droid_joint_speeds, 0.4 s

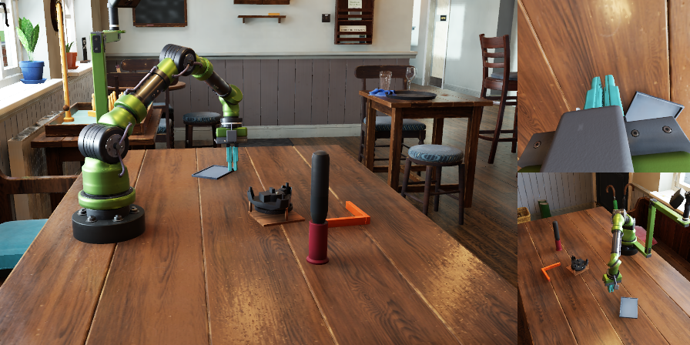R joints -46 50 11 70 -40 83 131, 329 385 53, 0 -19 -98, -100 7 -2, 6. Camera 201 -1313 489, 12 96 -26, 99 -12 0

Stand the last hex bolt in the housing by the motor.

[0.21, -0.22, -0.19, 0.30, -0.16, 0.10, -0.38, 0.96]
